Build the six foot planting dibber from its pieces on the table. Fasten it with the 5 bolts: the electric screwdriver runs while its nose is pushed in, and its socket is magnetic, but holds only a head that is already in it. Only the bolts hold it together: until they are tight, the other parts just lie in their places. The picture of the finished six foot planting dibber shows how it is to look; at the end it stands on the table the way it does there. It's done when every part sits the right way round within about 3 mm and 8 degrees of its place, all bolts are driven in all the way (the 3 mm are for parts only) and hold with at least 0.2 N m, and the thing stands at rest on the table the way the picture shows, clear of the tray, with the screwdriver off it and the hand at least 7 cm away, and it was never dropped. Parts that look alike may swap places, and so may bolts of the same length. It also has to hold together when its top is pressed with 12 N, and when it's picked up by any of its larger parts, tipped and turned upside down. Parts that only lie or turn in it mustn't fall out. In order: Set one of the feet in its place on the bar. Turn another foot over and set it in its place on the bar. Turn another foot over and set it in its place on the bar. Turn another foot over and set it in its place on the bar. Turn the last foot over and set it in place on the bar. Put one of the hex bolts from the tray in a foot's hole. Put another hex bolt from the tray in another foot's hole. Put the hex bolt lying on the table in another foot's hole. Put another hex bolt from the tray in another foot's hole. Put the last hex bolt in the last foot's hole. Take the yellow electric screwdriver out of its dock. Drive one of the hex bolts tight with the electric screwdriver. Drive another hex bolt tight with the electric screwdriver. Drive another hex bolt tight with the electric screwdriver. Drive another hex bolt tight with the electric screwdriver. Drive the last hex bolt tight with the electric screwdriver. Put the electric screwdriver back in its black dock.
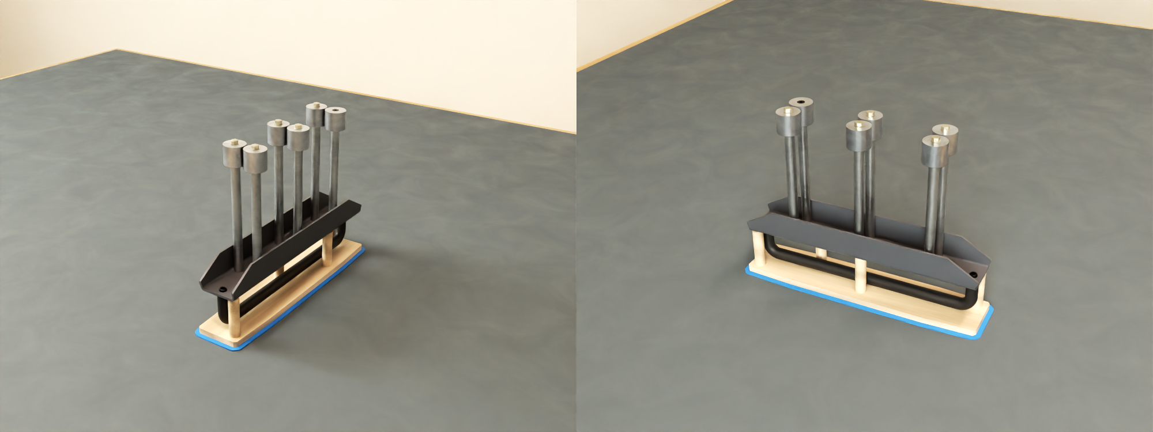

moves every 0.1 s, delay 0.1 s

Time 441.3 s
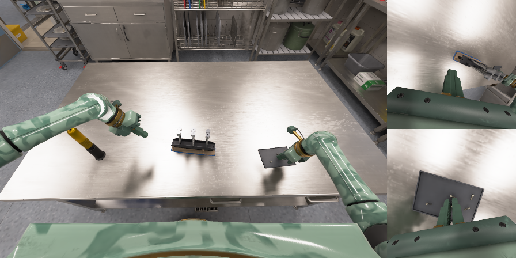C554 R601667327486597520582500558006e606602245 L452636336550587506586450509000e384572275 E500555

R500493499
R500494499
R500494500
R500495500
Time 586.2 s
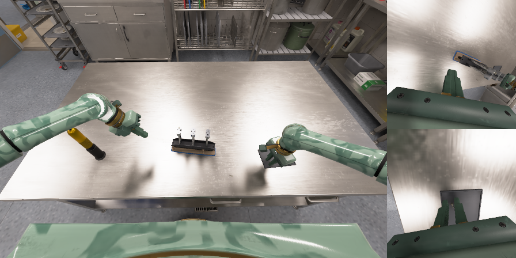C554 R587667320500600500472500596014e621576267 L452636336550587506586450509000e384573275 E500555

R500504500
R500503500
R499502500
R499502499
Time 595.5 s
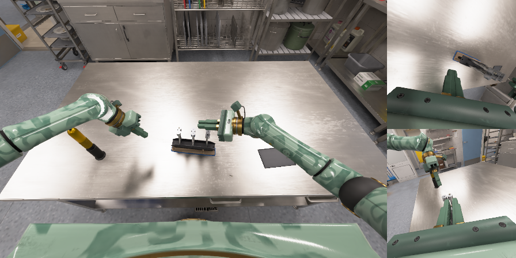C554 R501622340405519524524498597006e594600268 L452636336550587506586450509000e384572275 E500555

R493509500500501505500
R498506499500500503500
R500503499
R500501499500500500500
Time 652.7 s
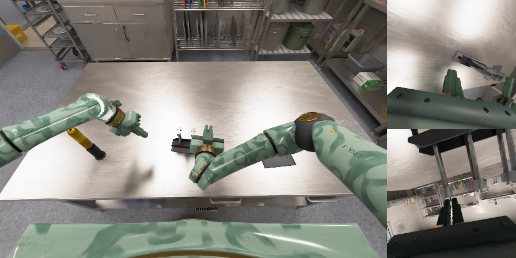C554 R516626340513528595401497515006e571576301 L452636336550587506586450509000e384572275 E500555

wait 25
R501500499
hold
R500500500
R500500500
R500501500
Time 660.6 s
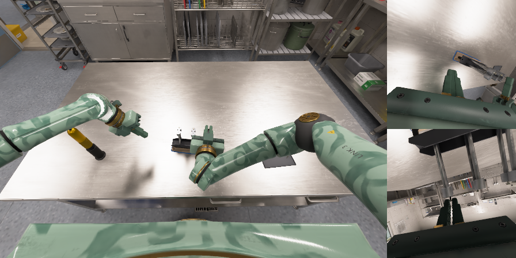C554 R516626340513528595401497515006e571577301 L452636336550587506586450509000e384572275 E500555

R500503500
R500500499
hold
hold
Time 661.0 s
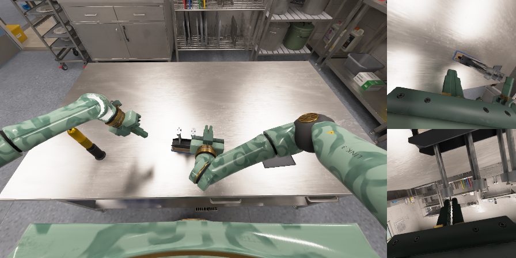C554 R516626340513528595401497515006e572577301 L452636336550587506586450509000e384573275 E500555

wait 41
R500501500
hold
R501502500
R501503500
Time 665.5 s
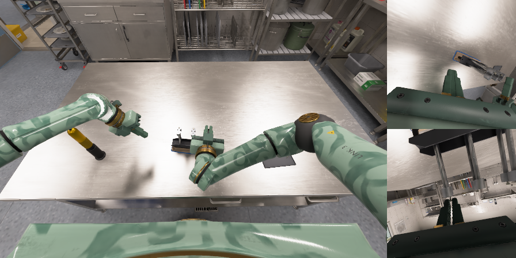C554 R516626340513527595401497515006e571577301 L452636336550587506586450509000e384573275 E500555

R500500500
hold
hold
hold
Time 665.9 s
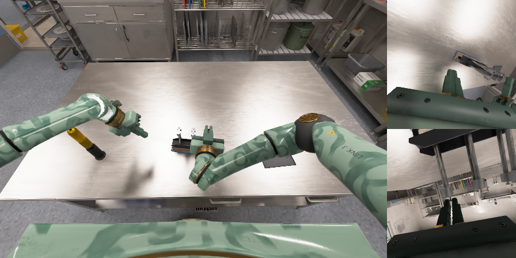C554 R516626340513528595401497515006e572577301 L452636336550587506586450509000e384572275 E500555

hold
hold
hold
hold
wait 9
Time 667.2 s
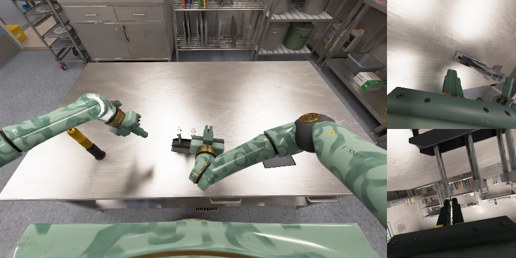C554 R516626340513528595401497515006e572577301 L452636336550587506586450509000e384572275 E500555

hold
hold
hold
hold
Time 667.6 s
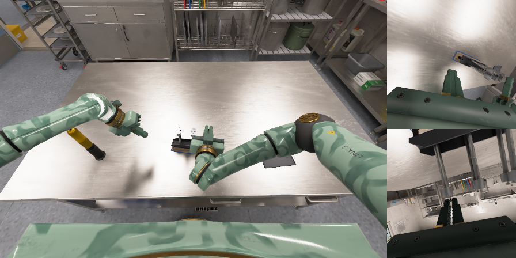C554 R516626340513528595401497515006e572577301 L452636336550587506586450509000e384572275 E500555

hold
hold
hold
hold
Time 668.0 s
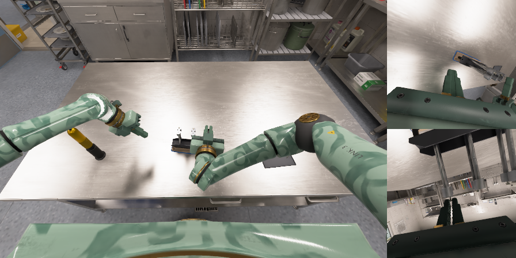C554 R516626340513528595401497515006e572577301 L452636336550587506586450509000e384572275 E500555

hold
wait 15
R501500500
R501500501
hold
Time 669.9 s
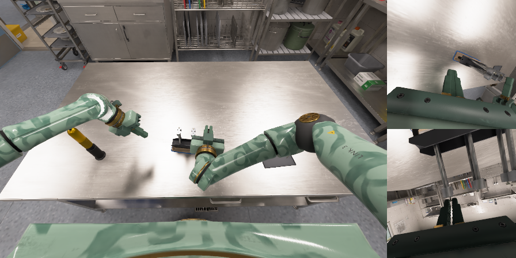C554 R516626340513528595401497515006e572577301 L452636336550587506586450509000e384572275 E500555

hold
R500501500
R499502500
R499503500
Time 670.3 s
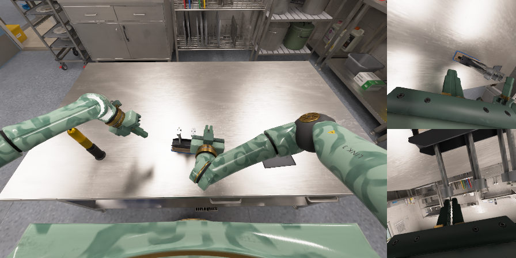C554 R516626340513527595401497515006e572577301 L452636336550587506586450509000e384572275 E500555

R500500500
hold
hold
R500500499
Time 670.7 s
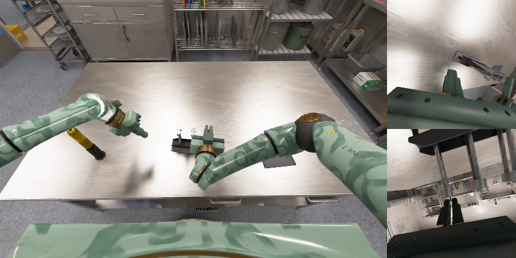C554 R516626340513528595401497515006e572577301 L452636336550587506586450509000e384573275 E500555

hold
hold
hold
hold
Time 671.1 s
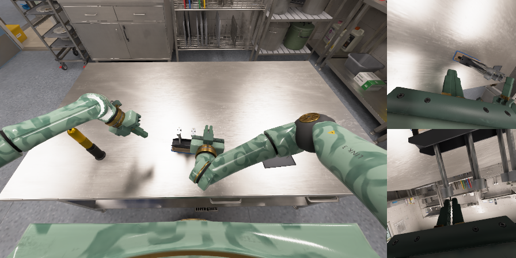C554 R516626340513528595401497515006e572577301 L452636336550587506586450509000e384572275 E500555

hold
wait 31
R501501499
hold
R501502500
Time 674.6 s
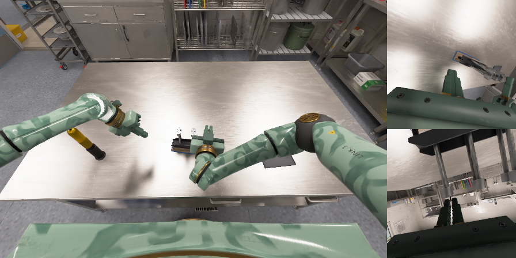C554 R516626340513527595401497515006e572577301 L452636336550587506586450509000e384572275 E500555

R501503500
R500500500
hold
hold
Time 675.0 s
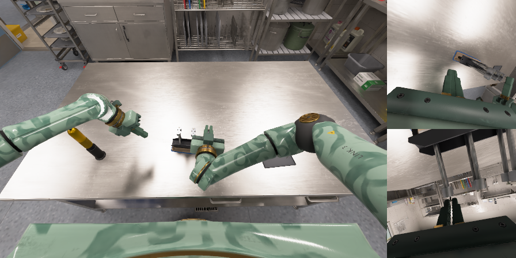C554 R516626340513528595401497515006e572577301 L452636336550587506586450509000e384572275 E500555

R501500499
hold
hold
hold
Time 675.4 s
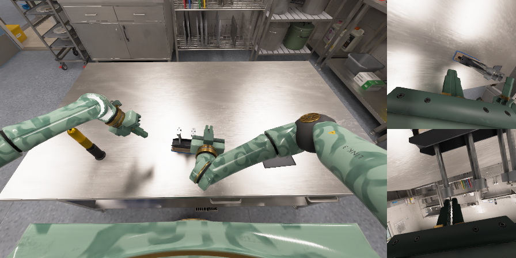C554 R516626340513528595401497515006e572577301 L452636336550587506586450509000e384572275 E500555

hold
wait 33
R500500499
R499499499
hold
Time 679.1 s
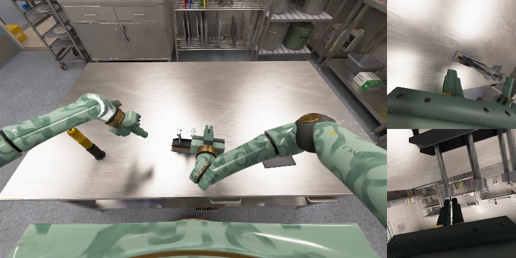C554 R516626340513528595401497515006e572577300 L452636336550587506586450509000e384572275 E500555

R499500500
hold
R500501500
R500502500
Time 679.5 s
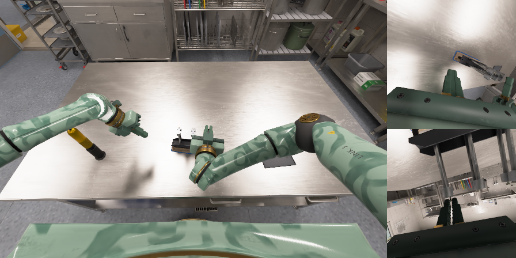C554 R516626340513528595401497515006e572577301 L452636336550587506586450509000e384572275 E500555

R500500500
hold
hold
R500500499
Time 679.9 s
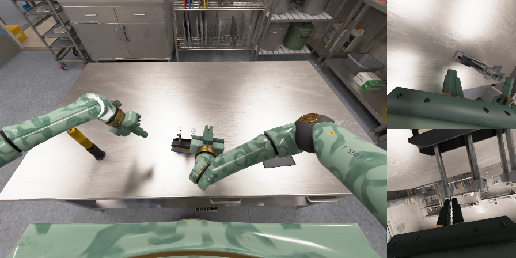C554 R516626340513528595401497515006e572577300 L452636336550587506586450509000e384573275 E500555

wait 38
R500501500
hold
hold
hold
R501502500
R500500500
hold
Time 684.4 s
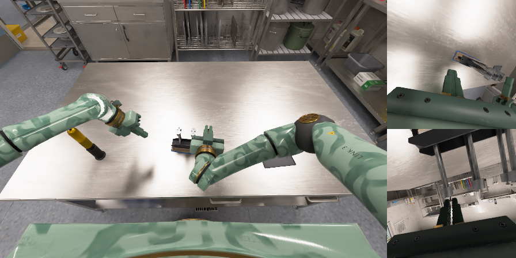C554 R516626340513527595401497515006e572577301 L452636336550587506586450509000e384572275 E500555

hold
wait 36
R501500499
hold
hold
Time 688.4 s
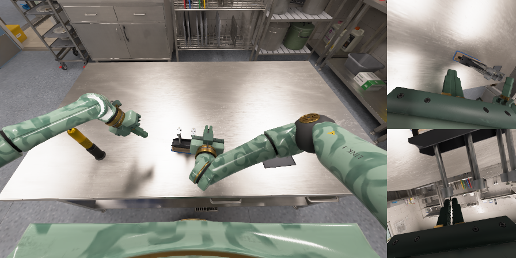C554 R516626340513528595401497515006e572577300 L452636336550587506586450509000e384572275 E500555

hold
R500501500
hold
R501502500
R500500499
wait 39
R501500500
R500500501
hold
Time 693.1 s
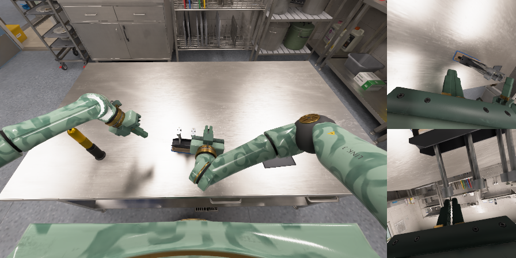C554 R516626340513528595401497515006e572577300 L452636336550587506586450509000e384572275 E500555

R500500501
R500501501
R500502501
R500503500
